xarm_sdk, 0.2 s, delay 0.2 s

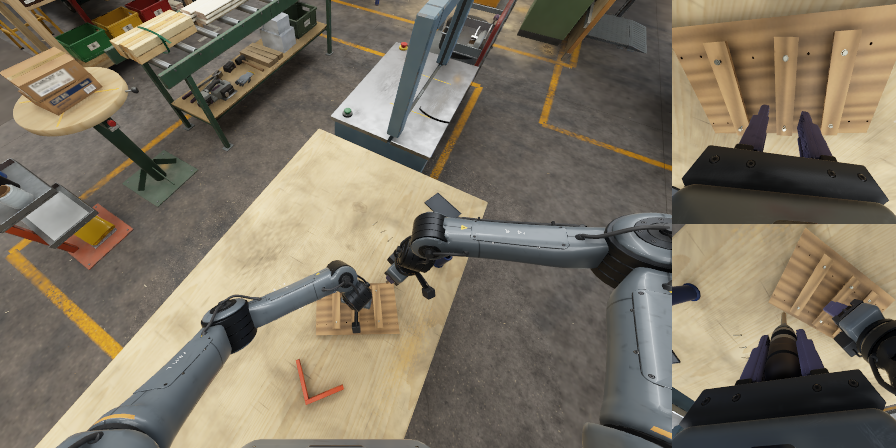R 390 -189 219, 1 0 -100, -66 75 -1, 35. L 329 -74 69, 6 -7 -100, 23 97 -6, 42. Base. Head 0 64. Camera 222 0 932, 44 0 -90, 0 -100 0
right.set_servo_cartesian([389.5, -188.7, 219.2, -179.7, 0.7, -138.8])
right.set_gripper_position(319)
left.set_servo_cartesian([329.5, -74.4, 68.5, -176.6, 4.2, 166.7])
left.set_gripper_position(376)
base.move(0.0, 0.0, 0.0)
head.move(0.1, 64.1)

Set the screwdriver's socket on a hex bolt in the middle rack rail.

right.set_servo_cartesian([389.6, -188.3, 220.0, -179.8, 0.9, -138.7])
right.set_gripper_position(230)
left.set_servo_cartesian([322.7, -73.9, 64.7, -180.3, -0.7, 176.7])
base.move(0.1, 0.1, 0.0)
head.move(0.2, 64.1)
